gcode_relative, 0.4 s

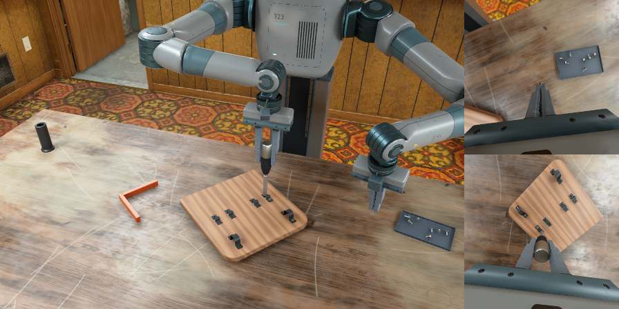R 532 21 163, -1 0 -100, 0 -100 0, 32. L 540 339 79, -25 6 -97, 25 97 0, 3. Base. Camera 1486 259 857, -77 -28 -57, -33 94 -1

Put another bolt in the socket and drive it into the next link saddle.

T1 G91 G1 X0.0 Y0.0 Z0.0 A0.0 B0.0 C0.0 S22.0
T2 G91 G1 X2.2 Y-29.7 Z2.1 A1.3 B9.2 C25.8 S0.4
